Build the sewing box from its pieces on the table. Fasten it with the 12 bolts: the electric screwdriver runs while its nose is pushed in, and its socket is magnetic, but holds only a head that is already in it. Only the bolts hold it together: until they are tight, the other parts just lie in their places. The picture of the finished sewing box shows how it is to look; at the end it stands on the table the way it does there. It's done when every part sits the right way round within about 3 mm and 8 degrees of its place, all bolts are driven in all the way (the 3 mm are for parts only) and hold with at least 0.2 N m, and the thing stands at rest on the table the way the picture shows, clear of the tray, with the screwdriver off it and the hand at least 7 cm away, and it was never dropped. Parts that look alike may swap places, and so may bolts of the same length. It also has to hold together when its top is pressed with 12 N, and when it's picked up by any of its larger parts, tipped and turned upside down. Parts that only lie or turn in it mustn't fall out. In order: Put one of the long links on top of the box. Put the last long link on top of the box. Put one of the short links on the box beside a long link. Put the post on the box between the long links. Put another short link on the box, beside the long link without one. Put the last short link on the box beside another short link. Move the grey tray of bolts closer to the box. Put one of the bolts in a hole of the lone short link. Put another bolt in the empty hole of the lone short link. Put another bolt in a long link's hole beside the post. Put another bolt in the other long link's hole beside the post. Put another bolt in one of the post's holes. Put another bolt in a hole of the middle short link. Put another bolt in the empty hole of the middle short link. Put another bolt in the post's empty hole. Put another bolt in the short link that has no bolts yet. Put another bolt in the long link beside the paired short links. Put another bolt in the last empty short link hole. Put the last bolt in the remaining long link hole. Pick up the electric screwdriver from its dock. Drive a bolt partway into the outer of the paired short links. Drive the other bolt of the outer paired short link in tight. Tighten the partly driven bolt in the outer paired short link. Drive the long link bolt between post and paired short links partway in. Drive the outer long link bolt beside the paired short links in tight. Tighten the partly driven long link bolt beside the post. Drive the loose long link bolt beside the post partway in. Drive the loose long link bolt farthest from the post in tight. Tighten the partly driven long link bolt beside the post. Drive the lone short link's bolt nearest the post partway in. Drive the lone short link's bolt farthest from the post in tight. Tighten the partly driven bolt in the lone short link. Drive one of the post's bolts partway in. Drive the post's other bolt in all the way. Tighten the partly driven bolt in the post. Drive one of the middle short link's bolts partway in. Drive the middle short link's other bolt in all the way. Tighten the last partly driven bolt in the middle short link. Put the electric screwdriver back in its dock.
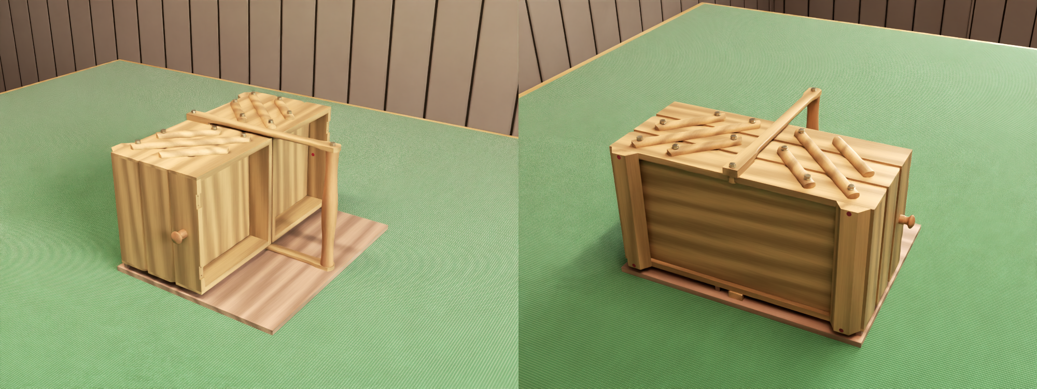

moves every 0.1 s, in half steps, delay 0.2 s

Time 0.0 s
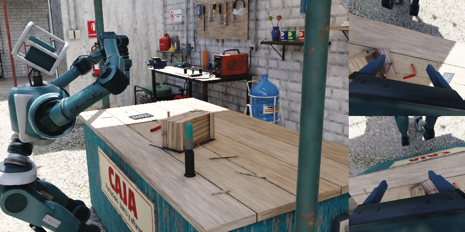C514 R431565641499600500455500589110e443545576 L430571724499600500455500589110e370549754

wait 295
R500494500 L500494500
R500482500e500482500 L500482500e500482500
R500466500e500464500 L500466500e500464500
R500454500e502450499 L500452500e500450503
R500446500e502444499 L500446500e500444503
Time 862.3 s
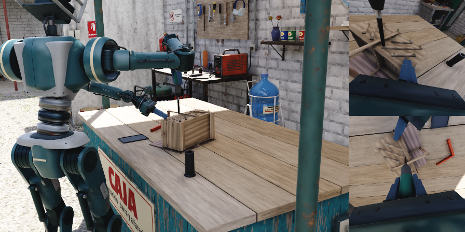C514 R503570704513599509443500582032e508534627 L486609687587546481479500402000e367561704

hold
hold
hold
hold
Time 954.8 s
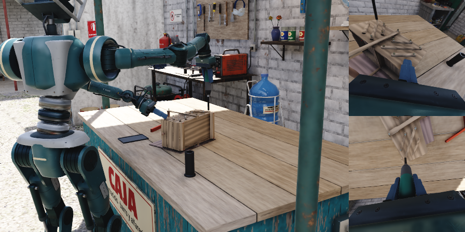C514 R542570715514599510443500582032e501530644 L486609687587546482479500402000e367561704

hold
R503510500
hold
hold
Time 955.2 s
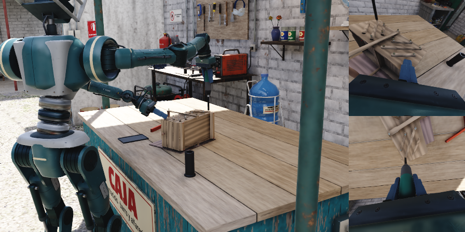C514 R543570715513599510443500582032e501530644 L486609687587546482479500402000e367561704

hold
R501510502
hold
hold
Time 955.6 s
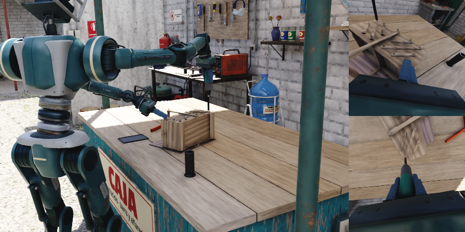C514 R543571715513599510443499582032e501530644 L486609687587546482479500402000e367561704

R500510500
hold
hold
hold
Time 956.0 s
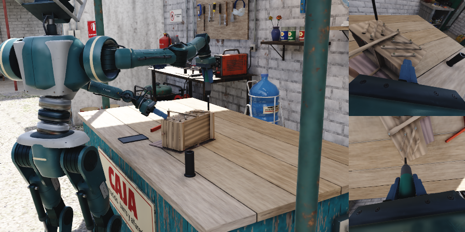C514 R542571715514599510443499582032e502530643 L486609687587546482479500402000e367561704

hold
R501510502
hold
R501510502
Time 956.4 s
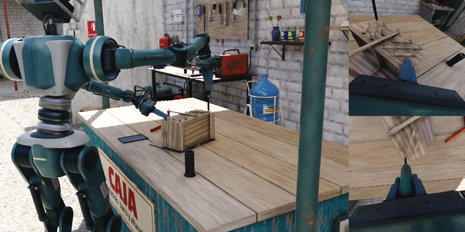C514 R542571715513599510443499582032e501530643 L486609687587546482479500402000e367561704

hold
hold
R500510500
R500512500
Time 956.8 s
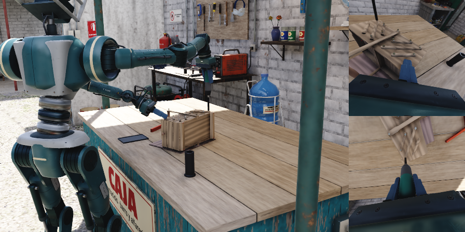C514 R543571715513599510443499582032e501530643 L486609687587546482479500402000e367561704

hold
hold
R501510502
hold
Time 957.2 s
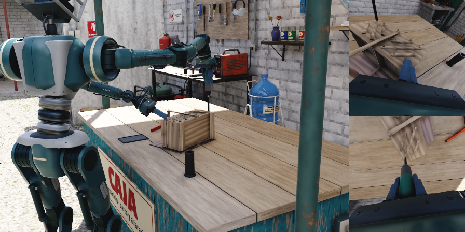C514 R542571715514599510443499582032e502530643 L486609687587546482479500402000e367561704

R501510502
hold
hold
R501510502
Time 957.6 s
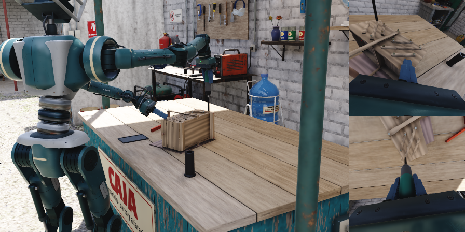C514 R543571715513599510443499582032e501530643 L486609687587546482479500402000e367561704

hold
hold
R501510502
R501512502
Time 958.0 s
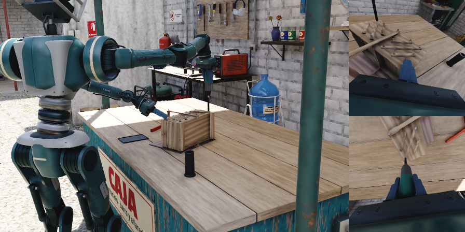C514 R543571715513599510443499582032e501530644 L486609687587546482479500402000e367561704

hold
hold
hold
hold
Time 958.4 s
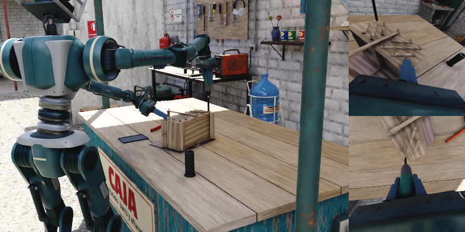C514 R543572715513599510443500582032e501530644 L486609687587546482479500402000e367561704

hold
hold
hold
R501512502
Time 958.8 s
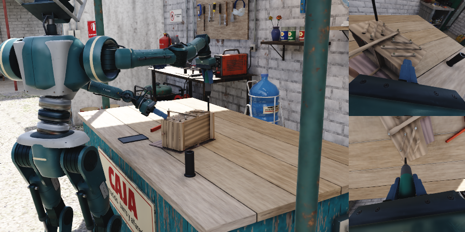C514 R543572715513599510443500582032e501530644 L486609687587546482479500402000e367561704

hold
hold
hold
hold
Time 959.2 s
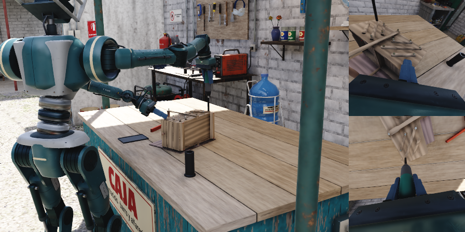C514 R543572715513599510443500582032e501530644 L486609687587546482479500402000e367561704

R501510502501500502500
hold
hold
hold
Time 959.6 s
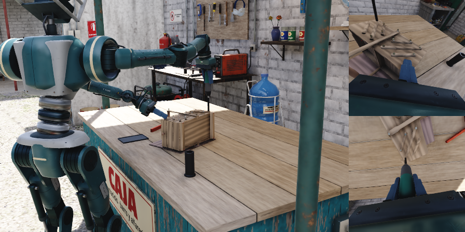C514 R543572715513599510443499582032e501530644 L486609687587546482479500402000e367561704

R501512502
hold
hold
hold
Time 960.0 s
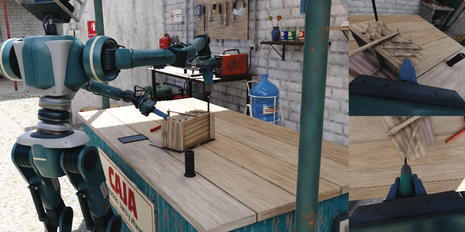C514 R543572715513599510443499582032e501531644 L486609687587546482479500402000e367561704

hold
hold
hold
hold
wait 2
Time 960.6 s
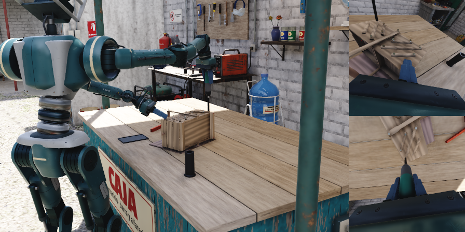C514 R543572715513599510443499582032e501531644 L486609687587546482479500402000e367561704

hold
hold
hold
R501500502
R501472502
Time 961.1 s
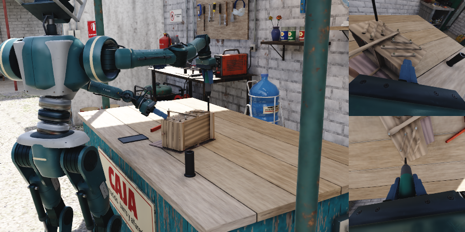C514 R543572715513599510443499582032e501531644 L486609687587546482479500402000e367561704

R498454501
R494452500
R480470499
R456490498
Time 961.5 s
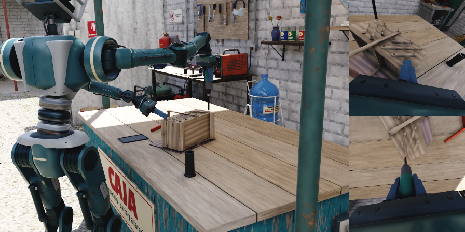C514 R543566715512599510443499582032e501527644 L486609688587546482479500402000e367561704

R432500498
R415502497
R411500498
R415500497
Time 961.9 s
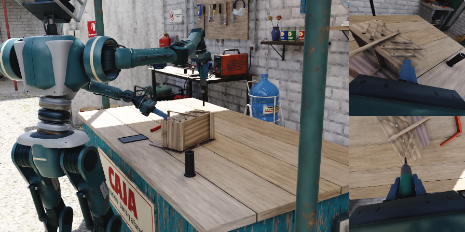C514 R532564715513599510443499582032e504529639 L486609687587546482479500402000e367561704

R429502498
R452502500
R473502500
R489500499
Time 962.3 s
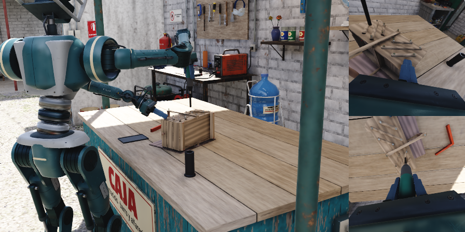C514 R516565715513599510443499582032e504531637 L486609687587546482479500402000e367561704

hold
hold
hold
hold
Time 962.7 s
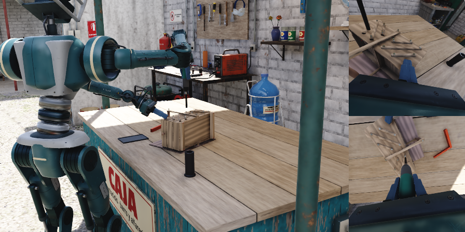C514 R514565714513599510443499582032e504531637 L486609687587546482479500402000e367561704

hold
hold
hold
hold
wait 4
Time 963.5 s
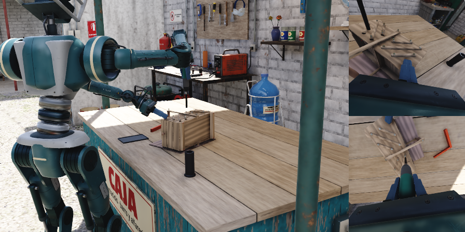C514 R514565714513599510443499582032e504531637 L486609687587546482479500402000e367561704

hold
hold
hold
hold
hold
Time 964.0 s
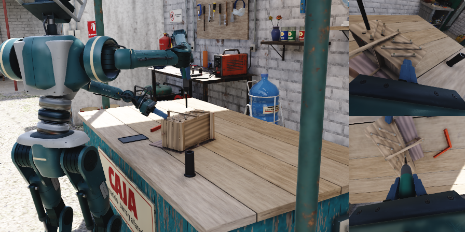C514 R514565715513599510443499582032e504531637 L486609687587546482479500402000e367561704

hold
hold
hold
hold
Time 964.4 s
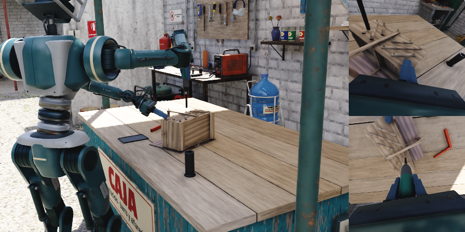C514 R514565715513599510443499582032e504531637 L486609687587546482479500402000e367561704

hold
hold
hold
hold
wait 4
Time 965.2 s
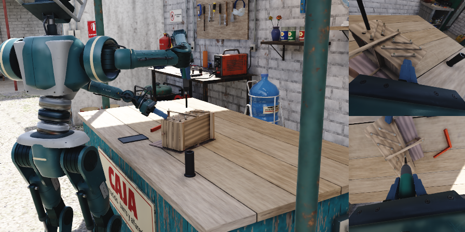C514 R514565714513599510443499582032e504531637 L486609687587546482479500402000e367561704

hold
hold
hold
hold
hold
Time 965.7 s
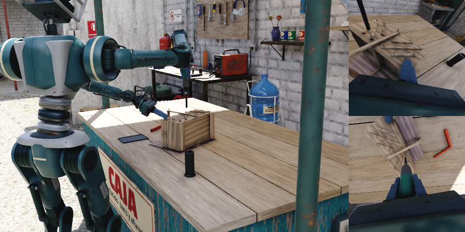C514 R514565714513599510443499582032e504531637 L486609687587546482479500402000e367561704

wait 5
R498500501
R496508498
R495514497
R496516495
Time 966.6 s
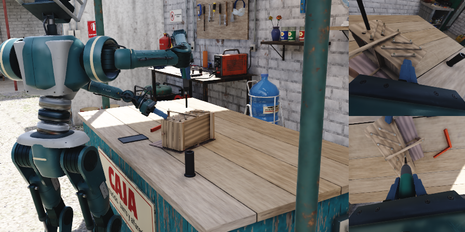C514 R514565715513599510443499582032e504531637 L486609687587546482479500402000e367561704

R496514498
R497510500
R500506500
hold
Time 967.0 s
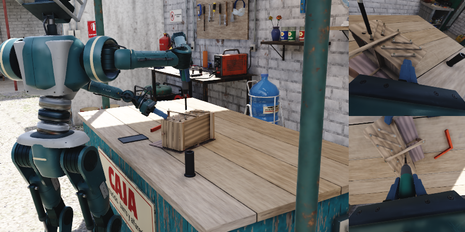C514 R513569714513599510443499582032e505533636 L486609687587546482479500402000e367561704

R500502500
R500504500
R500506500
hold
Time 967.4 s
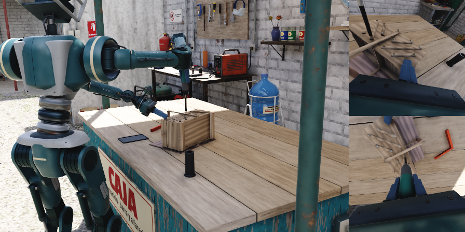C514 R513569714513599510443499582032e505533636 L486609687587546482479500402000e367561704

R500508500
hold
R500510500
R501512502
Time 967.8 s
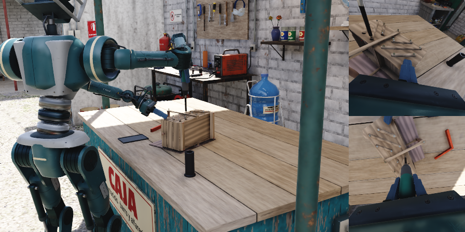C514 R513570714513599510443499582032e505533636 L486609687587546482479500402000e367561704

R503514500
R500514500
R500516500498500501500
hold
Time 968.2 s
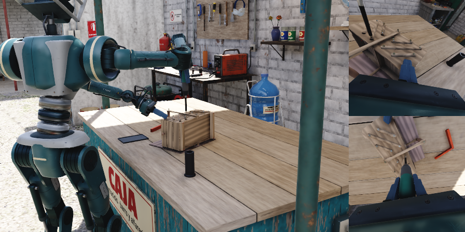C514 R513570714514599510443499582032e505533636 L486609687587546482479500402000e367561704

hold
R501514502
hold
hold
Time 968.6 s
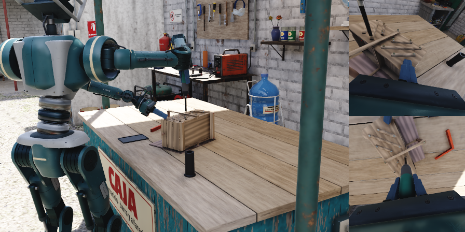C514 R513570714514599510443499582032e505533636 L486609687587546482479500402000e367561704

hold
hold
hold
hold
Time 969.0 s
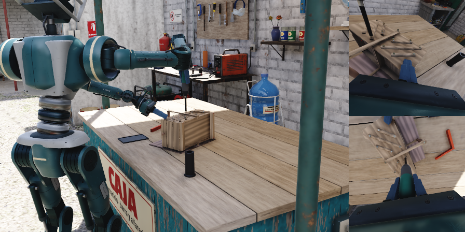C514 R513570714513599510443499582032e505533636 L486609687587546482479500402000e367561704

hold
R500516503
R503516500
hold
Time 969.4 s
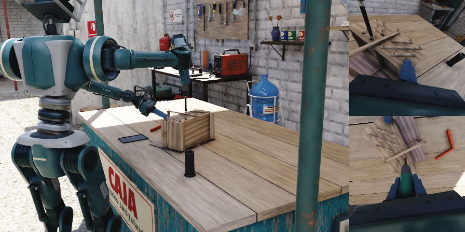C514 R513570714513599510443499582032e505533636 L486609687587546482479500402000e367561704

hold
R500518503
hold
hold
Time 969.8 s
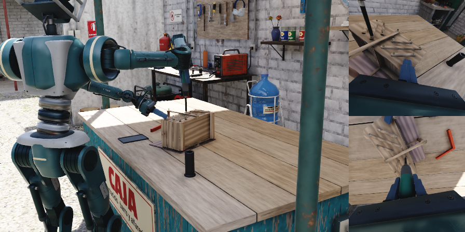C514 R513570714513599510443499582032e505533636 L486609687587546482479500402000e367561704

hold
R500518503
hold
hold
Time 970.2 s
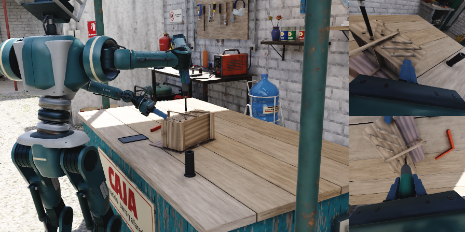C514 R513571714513599510443499582032e505534636 L486609687587546482479500402000e367561704

hold
R500514500
hold
hold
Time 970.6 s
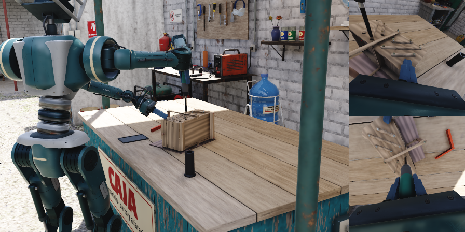C514 R513571714513599510443499582032e505534636 L486609687587546482479500402000e367561704

hold
hold
hold
hold
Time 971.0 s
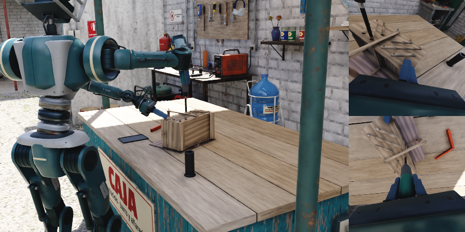C514 R513571714513599510443499582032e505534636 L486609687587546482479500402000e367561704

hold
hold
hold
hold
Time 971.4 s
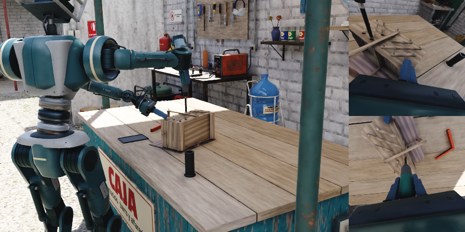C514 R513571714513599510443499582032e505534636 L486609687587546482479500402000e367561704

hold
R500512500
hold
hold
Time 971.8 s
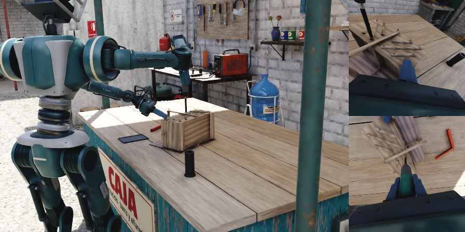C514 R513571714513599510443499582032e505534636 L486609687587546482479500402000e367561704

R500512500
hold
hold
R500512500
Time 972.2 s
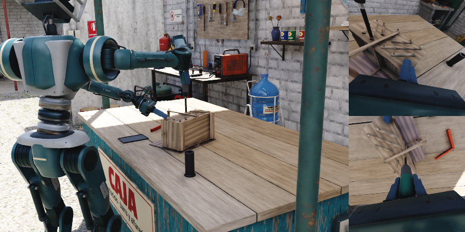C514 R513572714513599510443499582032e505534636 L486609687587546482479500402000e367561704

hold
hold
hold
hold
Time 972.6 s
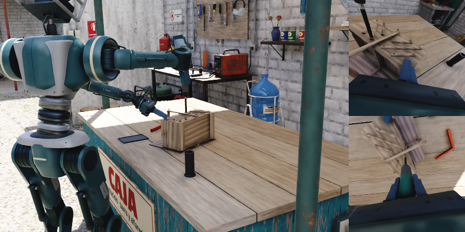C514 R513572714513599510443499582032e505534636 L486609687587546482479500402000e367561704

hold
hold
hold
R500512500
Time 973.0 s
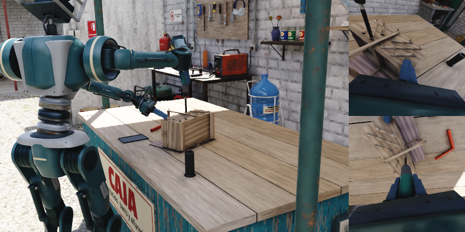C514 R513572714513599510442499582032e505534636 L486609687587546482479500402000e367561704

hold
R500514500
hold
hold
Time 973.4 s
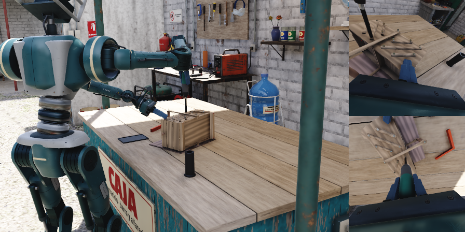C514 R513572714513599510443499582032e505534636 L486609687587546482479500402000e367561704

hold
hold
hold
hold
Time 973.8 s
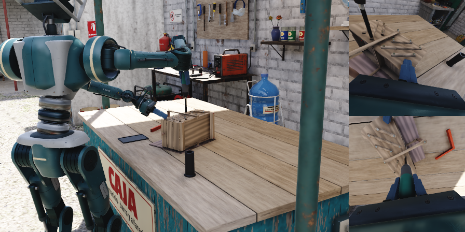C514 R513572714513599510443499582032e505534636 L486609687587546482479500402000e367561704

hold
hold
hold
hold
